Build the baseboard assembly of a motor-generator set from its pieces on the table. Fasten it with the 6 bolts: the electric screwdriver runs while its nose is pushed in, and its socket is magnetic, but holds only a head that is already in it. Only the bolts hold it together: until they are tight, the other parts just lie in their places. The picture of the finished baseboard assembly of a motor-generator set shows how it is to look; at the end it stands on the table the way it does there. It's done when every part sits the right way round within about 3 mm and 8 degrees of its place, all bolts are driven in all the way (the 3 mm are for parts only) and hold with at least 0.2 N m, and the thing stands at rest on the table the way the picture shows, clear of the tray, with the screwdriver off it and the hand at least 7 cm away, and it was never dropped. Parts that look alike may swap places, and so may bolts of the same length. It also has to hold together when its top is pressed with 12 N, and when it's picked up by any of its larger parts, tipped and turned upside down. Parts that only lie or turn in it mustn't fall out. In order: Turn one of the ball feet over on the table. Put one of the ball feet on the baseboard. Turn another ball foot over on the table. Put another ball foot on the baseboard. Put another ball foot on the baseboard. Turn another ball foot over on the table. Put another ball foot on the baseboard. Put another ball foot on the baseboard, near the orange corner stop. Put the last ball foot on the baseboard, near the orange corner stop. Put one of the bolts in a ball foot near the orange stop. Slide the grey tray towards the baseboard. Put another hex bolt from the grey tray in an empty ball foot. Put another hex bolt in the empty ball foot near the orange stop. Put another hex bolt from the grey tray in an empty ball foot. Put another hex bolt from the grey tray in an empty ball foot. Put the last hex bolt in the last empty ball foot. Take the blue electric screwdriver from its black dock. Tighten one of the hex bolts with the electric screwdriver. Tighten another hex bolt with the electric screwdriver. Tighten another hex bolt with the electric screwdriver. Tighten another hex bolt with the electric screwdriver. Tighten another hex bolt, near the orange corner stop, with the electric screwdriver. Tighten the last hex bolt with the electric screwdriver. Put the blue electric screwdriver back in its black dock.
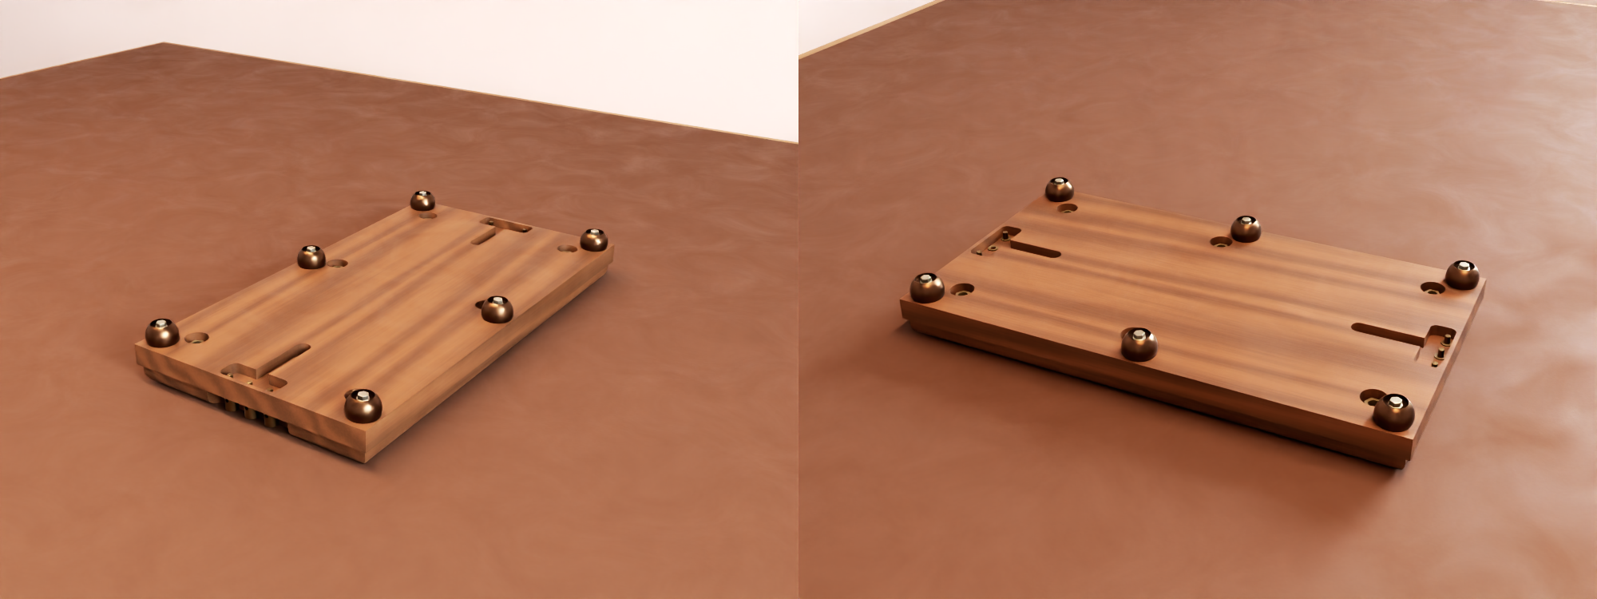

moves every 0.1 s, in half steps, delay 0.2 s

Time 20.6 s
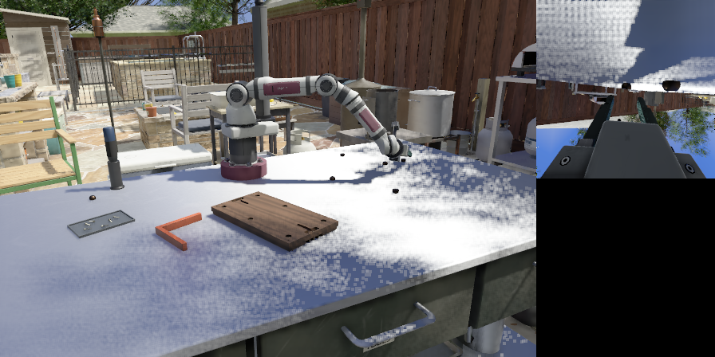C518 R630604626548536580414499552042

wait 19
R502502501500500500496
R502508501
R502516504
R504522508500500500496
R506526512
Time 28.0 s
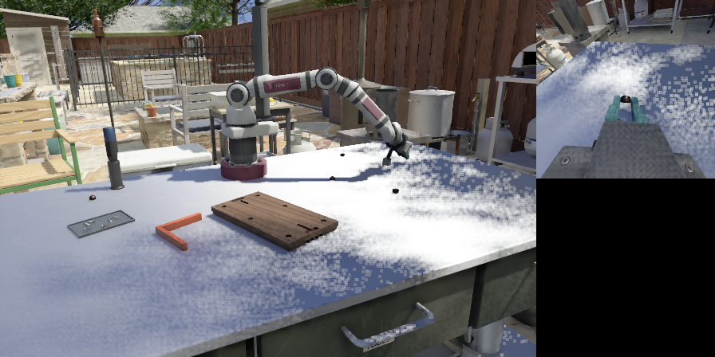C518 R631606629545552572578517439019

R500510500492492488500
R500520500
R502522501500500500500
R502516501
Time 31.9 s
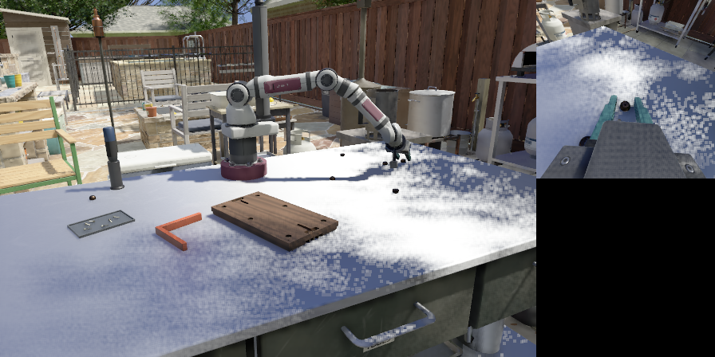C518 R631608629543559568584501446031

R500488497455508530500
R501490498455508530500
R501492498460506527500
R500494497469506519505
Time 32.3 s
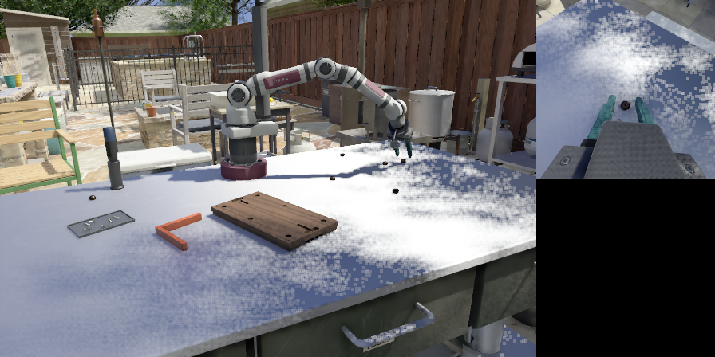C518 R630605629531584545582501442036

R500496497481504511500
hold
hold
R500502500499500502497
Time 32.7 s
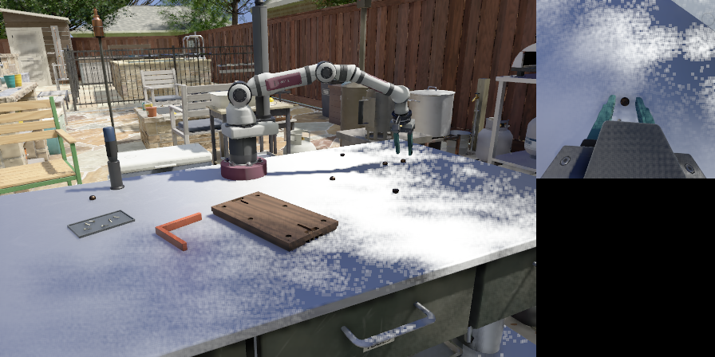C518 R630604628522594528580499440041

hold
hold
hold
hold
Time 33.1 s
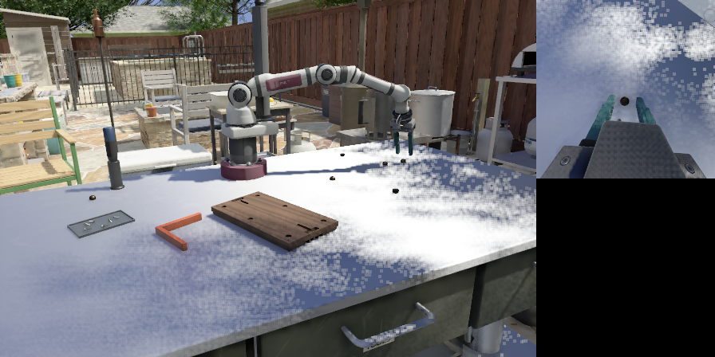C518 R630604628521594527580500440038

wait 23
R500500500500500500496
R500508500
R499516502500500500497
R499524502
R499528502
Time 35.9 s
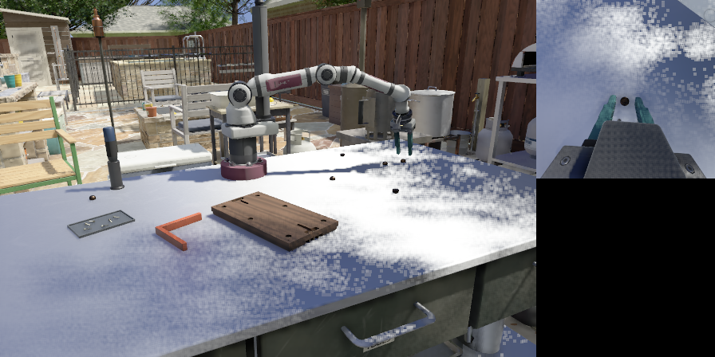C518 R630605628521594527580500440031

R500526500
R500520500
R501510498
hold
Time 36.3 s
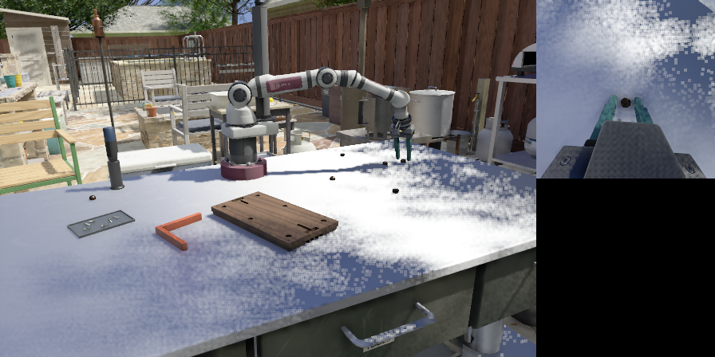C518 R630611629521594527580500440031

hold
R500500500500500500496
hold
hold
R500500500500500500496
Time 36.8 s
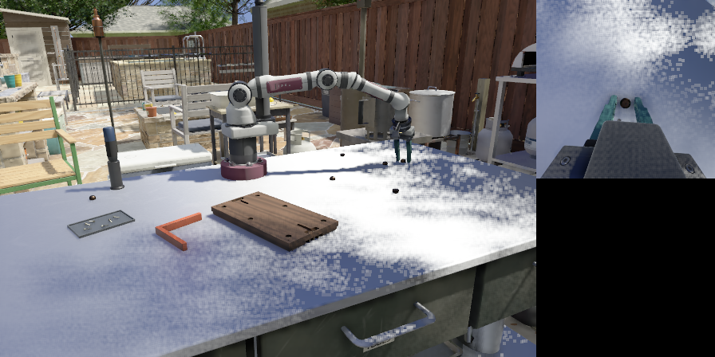C518 R630611628521594527580500440031

hold
R500500500500500500496
hold
R500500500500500500496
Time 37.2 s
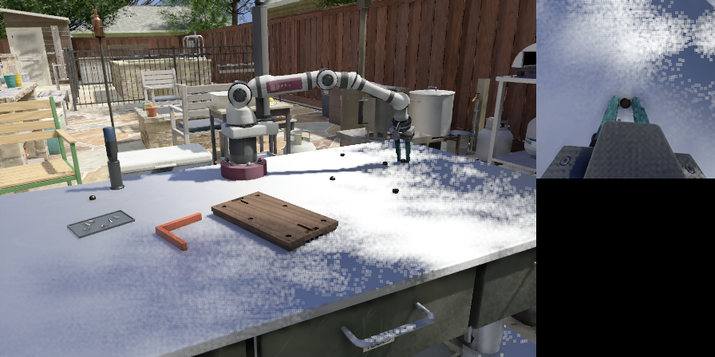C518 R630611628521594527580500440023

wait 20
R500490500
R498476499
R497448495
R494424488500502500500
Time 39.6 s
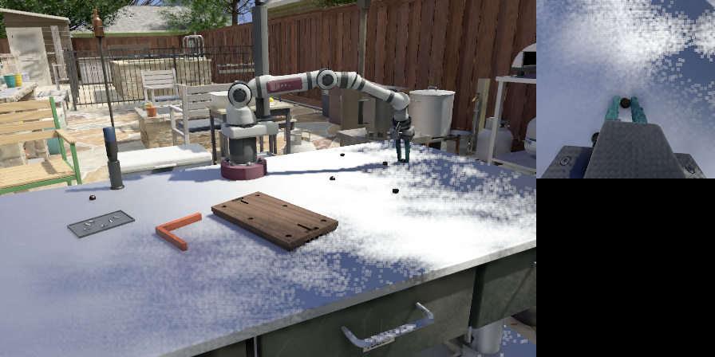C518 R630610628521594527580499440019

R480428461500504500500
R463452429502508501500
R449476410500510503500
R444492403499510502500
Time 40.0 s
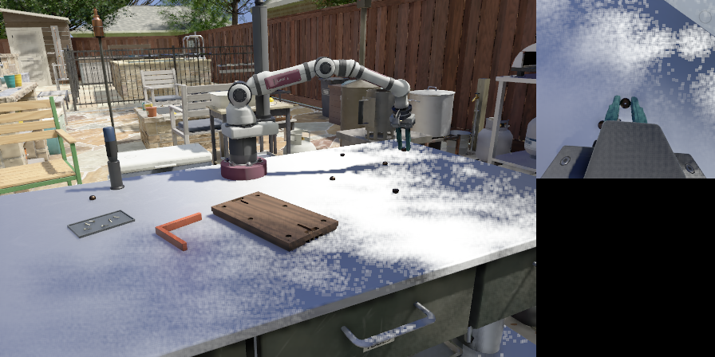C518 R628597623523593527578499438019

R441498401499510502500
R441500401499510504500
R441500401499512504500
R440502403499512502500
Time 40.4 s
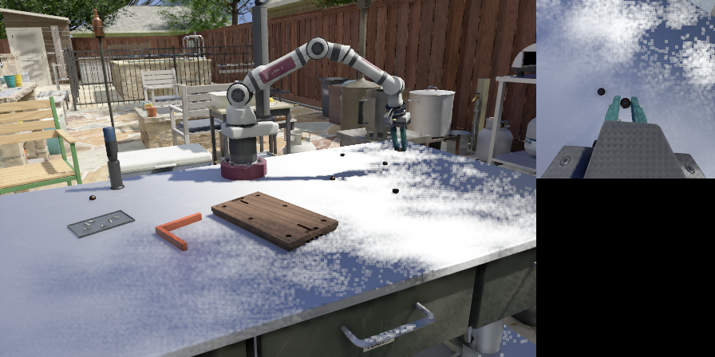C518 R617595603525593526573499432019

R437502406499512502500
R435500406499512502500
R435500406499514502500
R435502406499514502500
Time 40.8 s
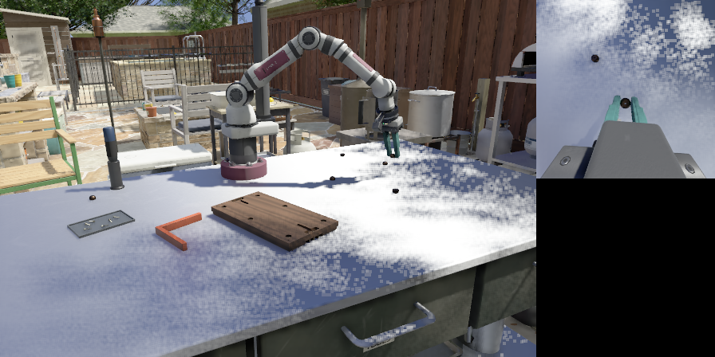C518 R605595584527593524567499426019

R435504406497514503500
R434502403497514503500
R434502403500516503500
R436504404500516503500
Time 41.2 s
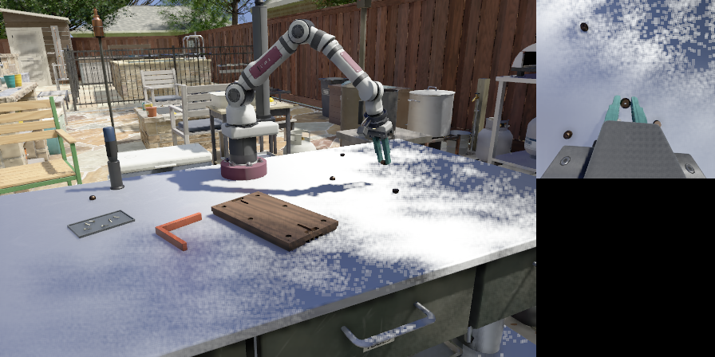C518 R591595565529594521560499420019

R436504404499516502500
R437502403499516502500
R438500401499516502500
R438502401499516502500
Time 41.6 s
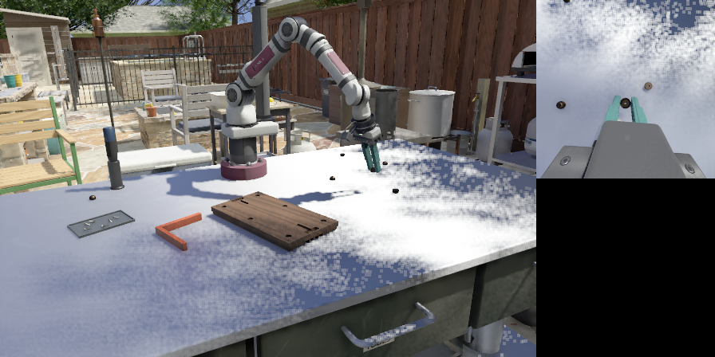C518 R578595546531593518550500414019

R440500403497516500500
R441500401499516502500
R441500401497516503500
R442502399499516502500
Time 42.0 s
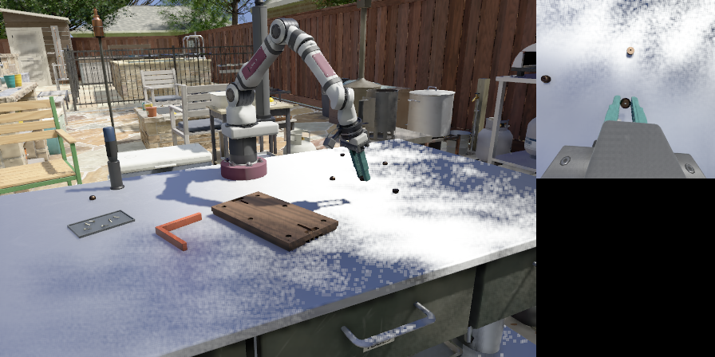C518 R566595526533593515541500409019

R441502401497516500500
R441504401497516500500
R441502401497514500500
R440502400499514502500
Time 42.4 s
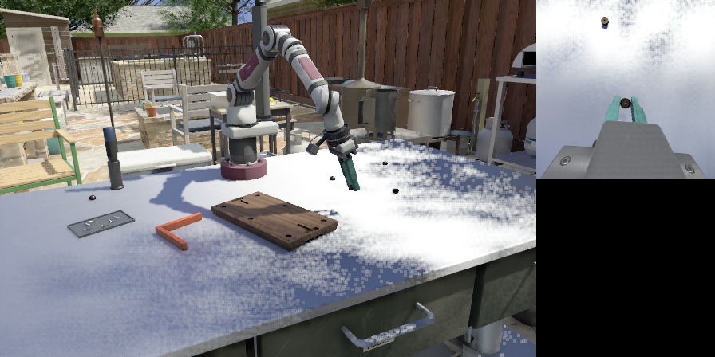C518 R555595506533594511531500405019

R440506405499514502500
R444516413497512500500
R459526439497508500500
R481532469
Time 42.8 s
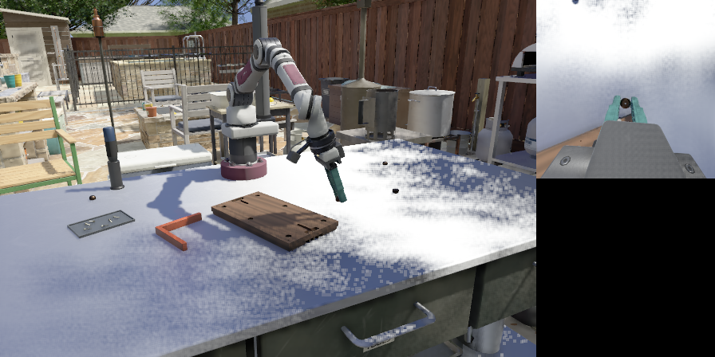C518 R544596489534594509522501403019

R493526489
hold
R500502500
hold
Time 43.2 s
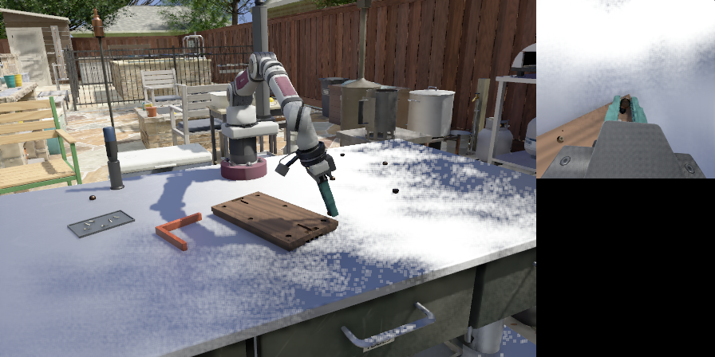C518 R539601481534594507519500402019

hold
hold
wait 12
R500504500
R501510498
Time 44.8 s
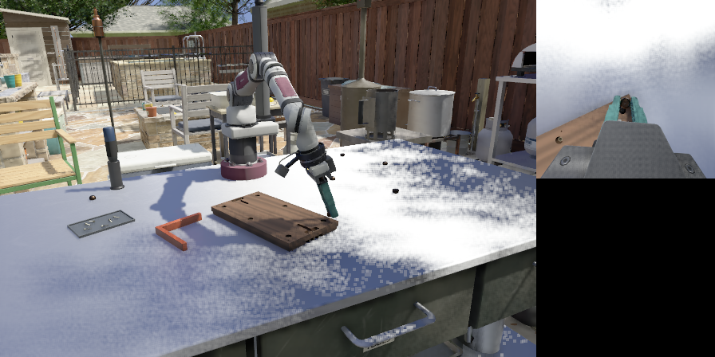C518 R539601481534594506519500402019

R503514497
R501512498
R500508500
R500506500
